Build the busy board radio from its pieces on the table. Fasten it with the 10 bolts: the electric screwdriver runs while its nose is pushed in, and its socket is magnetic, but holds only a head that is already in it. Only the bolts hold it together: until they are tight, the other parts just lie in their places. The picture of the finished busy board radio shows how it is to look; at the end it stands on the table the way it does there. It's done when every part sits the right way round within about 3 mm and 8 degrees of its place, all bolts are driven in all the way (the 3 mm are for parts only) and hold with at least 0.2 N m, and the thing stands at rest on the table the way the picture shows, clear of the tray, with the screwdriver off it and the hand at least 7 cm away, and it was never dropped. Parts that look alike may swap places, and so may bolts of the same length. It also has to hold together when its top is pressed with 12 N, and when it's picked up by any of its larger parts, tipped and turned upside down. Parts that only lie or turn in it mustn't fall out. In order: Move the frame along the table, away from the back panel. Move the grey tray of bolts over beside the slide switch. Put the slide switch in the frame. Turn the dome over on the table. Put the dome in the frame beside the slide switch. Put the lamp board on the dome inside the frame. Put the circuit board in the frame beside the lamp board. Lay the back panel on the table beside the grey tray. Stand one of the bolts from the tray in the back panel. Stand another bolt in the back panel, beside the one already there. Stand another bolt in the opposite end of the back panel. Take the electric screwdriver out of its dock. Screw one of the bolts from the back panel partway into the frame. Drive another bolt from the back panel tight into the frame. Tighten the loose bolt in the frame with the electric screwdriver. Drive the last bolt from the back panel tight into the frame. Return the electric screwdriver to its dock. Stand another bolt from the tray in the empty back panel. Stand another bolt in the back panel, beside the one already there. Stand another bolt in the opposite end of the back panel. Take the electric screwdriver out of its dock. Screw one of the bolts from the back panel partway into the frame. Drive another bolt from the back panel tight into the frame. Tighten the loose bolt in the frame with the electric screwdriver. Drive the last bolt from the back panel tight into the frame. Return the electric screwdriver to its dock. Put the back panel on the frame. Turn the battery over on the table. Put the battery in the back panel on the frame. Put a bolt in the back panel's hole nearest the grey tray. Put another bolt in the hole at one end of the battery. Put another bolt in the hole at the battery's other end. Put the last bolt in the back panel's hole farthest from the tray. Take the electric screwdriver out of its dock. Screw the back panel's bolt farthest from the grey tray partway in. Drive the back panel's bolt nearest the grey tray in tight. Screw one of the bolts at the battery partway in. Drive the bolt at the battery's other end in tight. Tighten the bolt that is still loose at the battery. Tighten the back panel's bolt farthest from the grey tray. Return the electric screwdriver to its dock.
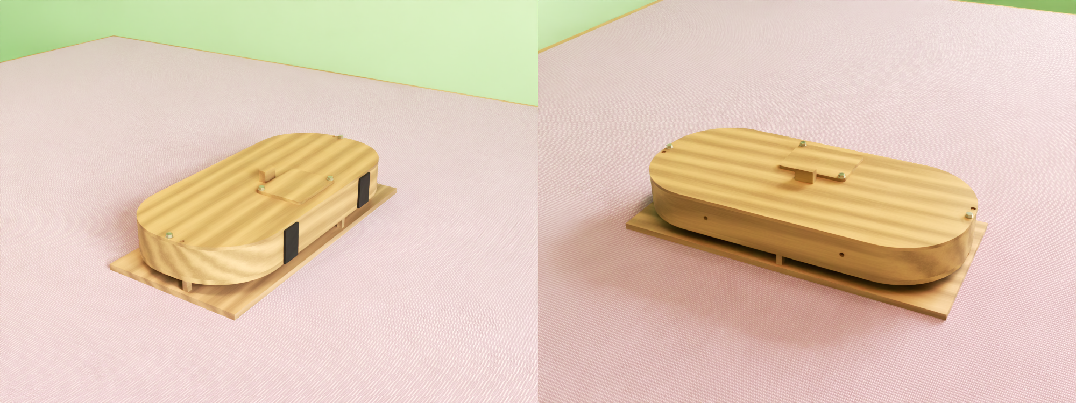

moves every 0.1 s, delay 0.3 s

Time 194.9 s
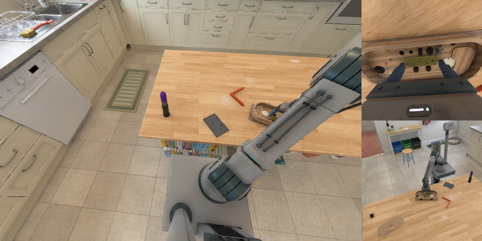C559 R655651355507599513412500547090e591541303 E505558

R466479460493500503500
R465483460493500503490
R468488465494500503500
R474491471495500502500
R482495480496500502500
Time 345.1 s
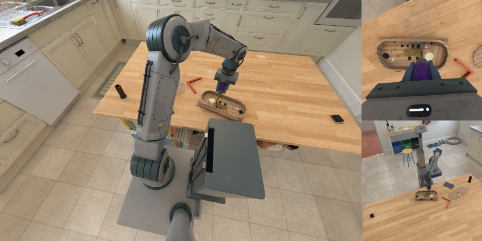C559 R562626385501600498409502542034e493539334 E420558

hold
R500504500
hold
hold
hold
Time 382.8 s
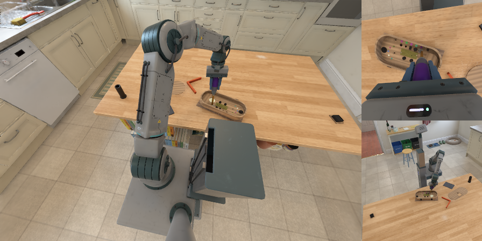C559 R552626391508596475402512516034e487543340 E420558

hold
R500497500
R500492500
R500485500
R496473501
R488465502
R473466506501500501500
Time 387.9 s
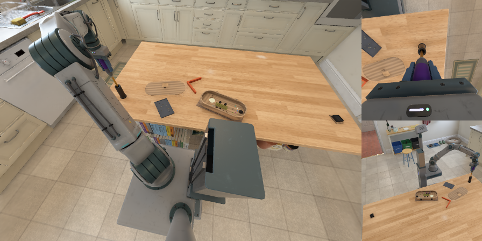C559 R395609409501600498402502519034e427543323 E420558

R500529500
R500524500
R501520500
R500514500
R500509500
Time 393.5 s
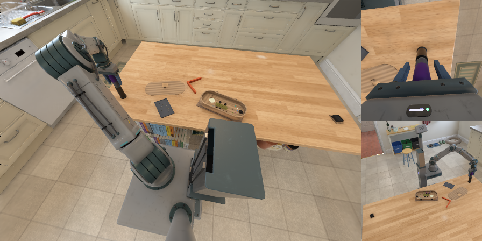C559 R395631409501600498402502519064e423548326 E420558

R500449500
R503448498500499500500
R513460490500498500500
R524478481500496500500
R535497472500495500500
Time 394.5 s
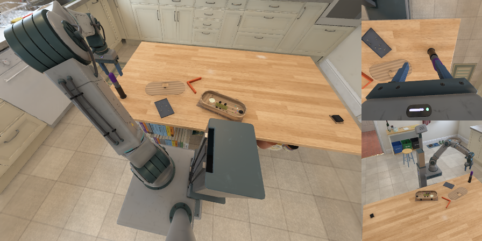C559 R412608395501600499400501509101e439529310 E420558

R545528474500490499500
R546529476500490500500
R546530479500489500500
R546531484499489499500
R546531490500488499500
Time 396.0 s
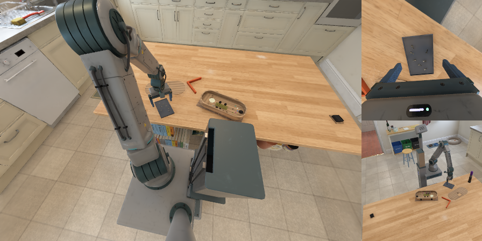C559 R469648382502600499408501460110e459528319 E420558

R500500500
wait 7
R500500499498501500460
R499500499495502498460
R498500498490504496460
R497500496485506493460
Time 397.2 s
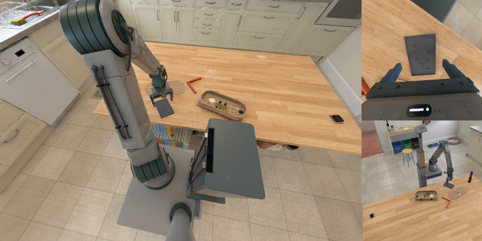C559 R470648382502600498408501460110e459528320 E420558

R497501494479508492460
R497501493474510491460
R496502492471510492485
R496502492470511492500
R496502492470511493500
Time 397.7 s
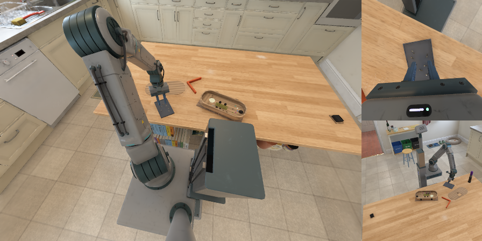C559 R469650381512594468404502471015e450537330 E420558

R496501492470511495500
R497502492471510497500
R497502492472510498500
R498507494477508498500
R498515496484506499500
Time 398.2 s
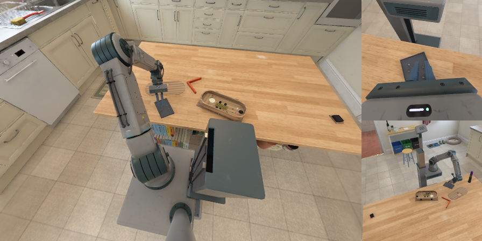C559 R468654377511564424401502488014e446558349 E420558

R499519497491503500500
R500517498
R500511499
hold
hold
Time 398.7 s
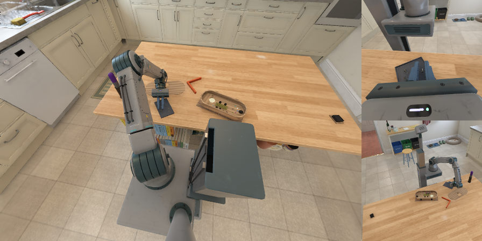C559 R467662374504542409400502496014e448575359 E420558

hold
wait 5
R500501500500501500500
R500503501500502500500
R501505502500502500500
R501505503500502500500
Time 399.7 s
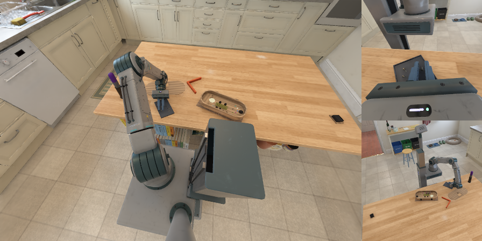C559 R467663374504542409400502497014e448575359 E420558

R500505502500502500500
R500503501
hold
hold
R500501500501500500486
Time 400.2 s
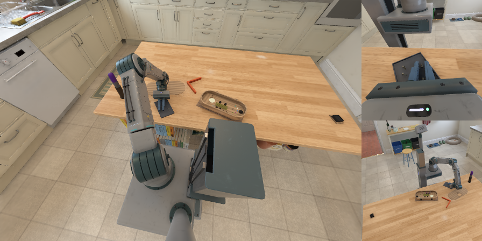C559 R468665375501542409400502500014e449577360 E420558

hold
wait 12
R500498500
R500492499
R502481503502500500500
R505472508505500500500
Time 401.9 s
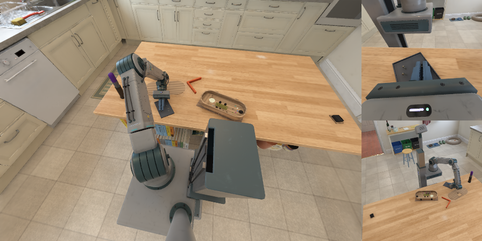C559 R468665376501542409400502500006e449577360 E420558

R512468518512499500500e503472487
R519468526519499500500
R524471534524498501500
R528477538526498501500
R530486540528498501500
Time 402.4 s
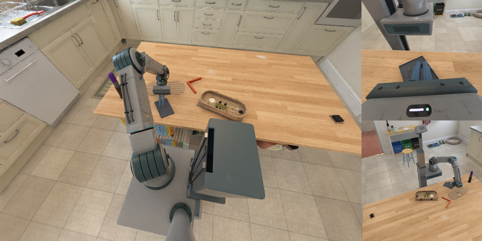C559 R471653381501553415400502500006e451565355 E420558

R530493542530497502500
R531497543531497502500
R531499544531497502500
R531503543531497503500
R532508543531497503500
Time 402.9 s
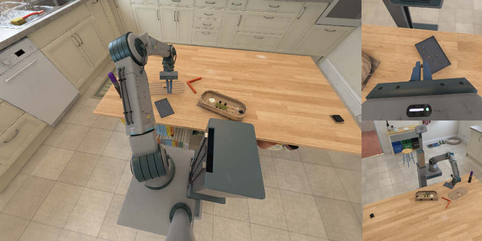C559 R485641401502586450400500496006e460552348 E420558

R531514541530498503500
R528519539527498504500
R522521533523498503500
R517522524518498502500
R509519515512499502500
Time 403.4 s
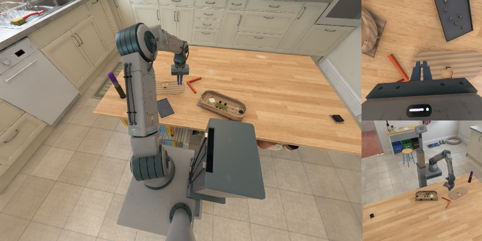C559 R499641420498600495400498491006e469547345 E420558

R504516506
R501510502
R499505500
hold
hold
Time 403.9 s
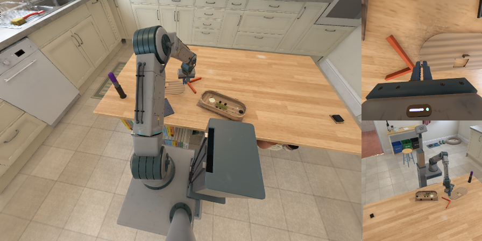C559 R507650430494597522401496488006e479549347 E420558

hold
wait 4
R500505499500500499500
R501510498
R501513498500500499500
R501511499
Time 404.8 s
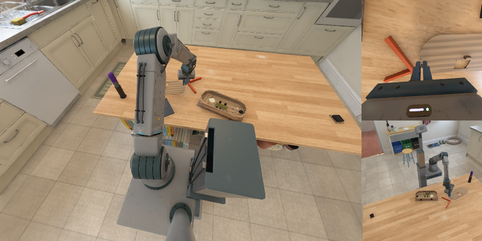C559 R507651430494597522401496488006e479549347 E420558

R500508500
R500505501
R500504501
R500504500
R500504499
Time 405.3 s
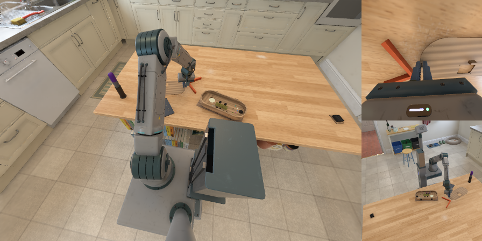C559 R507656430495597522401498488006e479551349 E420558

R500505499
hold
hold
hold
hold
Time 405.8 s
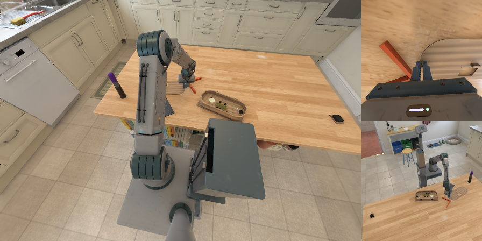C559 R507658430495597522401498488006e480552350 E420558

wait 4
R499500500
R499497500
R499495500
R500495500
R500499500
R500503500
R500505500
R500505500
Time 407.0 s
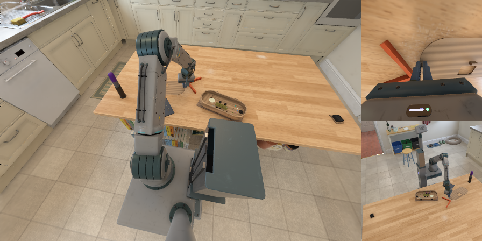C559 R507657430495597522401498488006e479552349 E420558

hold
hold
hold
hold
hold
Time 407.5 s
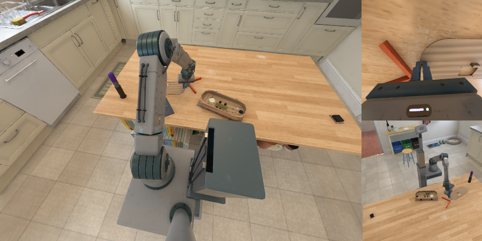C559 R507658430495597522401498488006e480552350 E420558

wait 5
R500498499
R500496499
R500495499
hold
R500501500
R500503500
R500504500
R500504500
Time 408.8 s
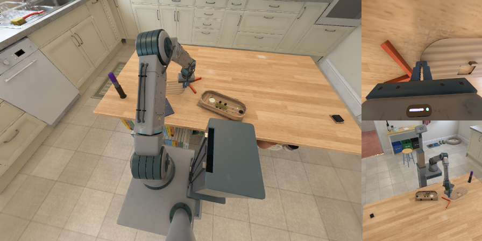C559 R507657429495597522401498488006e479551349 E420558

hold
hold
hold
hold
hold
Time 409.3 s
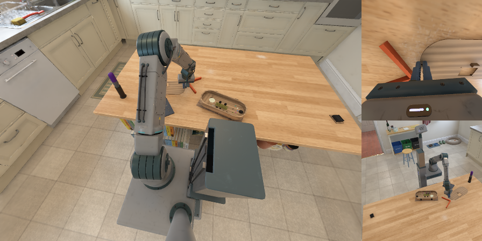C559 R507658430495597522401498488006e480552349 E420558

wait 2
R500500500
R500498500
R500495500
R499495500
R499497501
R499501501
R500504501
R500505500
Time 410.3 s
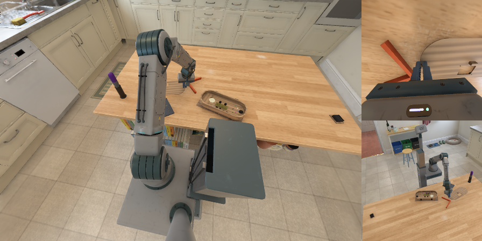C559 R507657430495597522401498488006e479552349 E420558

R501505500
hold
hold
hold
hold
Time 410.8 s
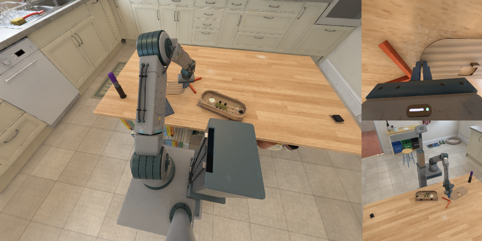C559 R507658430495597522401498488006e480552350 E420558

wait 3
R500501500
R500498500
R500496500
R500495499
hold
R499501499
R499504499
R499505499
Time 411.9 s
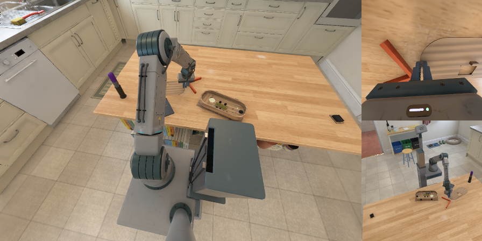C559 R507657430495597522401498488006e479552349 E420558

R500504500
hold
R500502500
hold
hold
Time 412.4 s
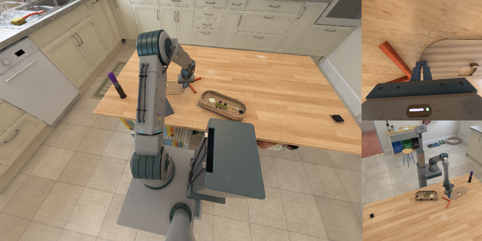C559 R507658429495597522401498488006e480552349 E420558

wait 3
R500501500
R500497500
R500492500
R500486500
R500484500
R500487500
R500491500
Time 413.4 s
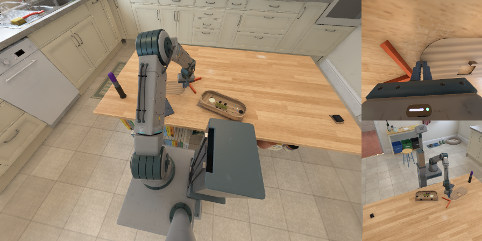C559 R507655429495597522401498488006e479551348 E420558

hold
hold
hold
hold
hold
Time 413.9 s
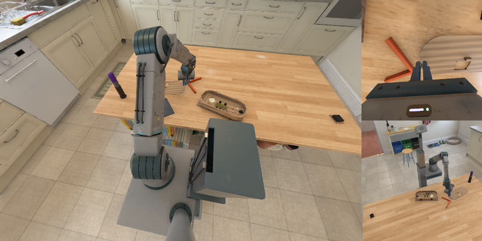C559 R507651430495597522401498488006e479549347 E420558

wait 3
R500501500
R501505500
R501510500
R500511500
R500509500
R500506500
R500505500e496503503
R499504500
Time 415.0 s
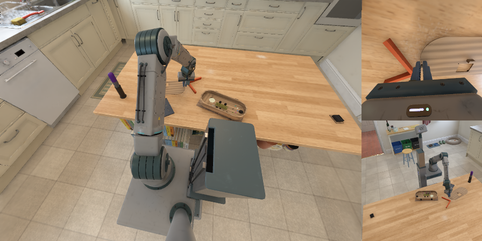C559 R507654430495597522401498488006e479550348 E420558

R499505500500500499500
R500505499
R500505499
hold
hold
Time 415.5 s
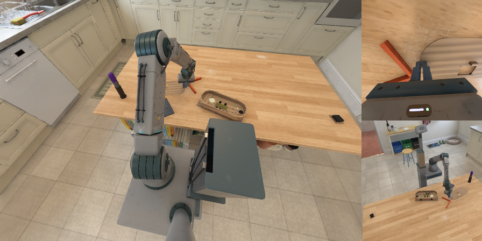C559 R507657430495597522401498488006e478552349 E420558

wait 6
R500500500
R500497500
R500495500
R501495501
R501499501
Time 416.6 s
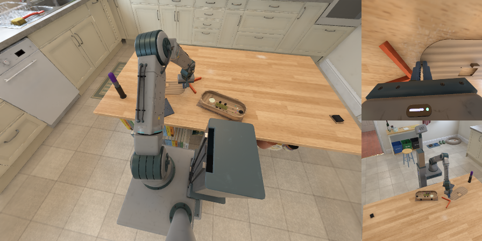C559 R507658429496597522401498488006e478552349 E420558

R500502500
R500504500
R500504500
R500503500
hold
